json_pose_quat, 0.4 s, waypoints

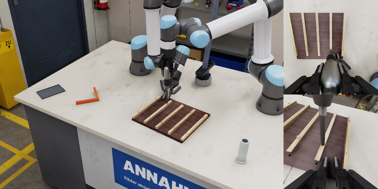R 292 -96 39, 69 1 -72, 16 -98 14, 14. L 351 -65 219, -1 0 -100, -10 -100 0, 35. Camera 1658 631 1026, -71 -46 -54, -54 84 -2
{"right": {"position": [0.292, -0.096, 0.039], "rotation": [0.034, 0.922, 0.099, 0.372], "gripper": 0.014}, "left": {"position": [0.351, -0.065, 0.219], "rotation": [0.000, -0.999, 0.050, 0.004], "gripper": 0.035}}

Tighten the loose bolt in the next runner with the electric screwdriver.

{"right": {"position": [0.293, -0.096, 0.036], "rotation": [0.036, 0.923, 0.100, 0.371]}, "left": {"position": [0.351, -0.064, 0.215], "rotation": [0.000, -0.999, 0.051, 0.001], "gripper": 0.026}}
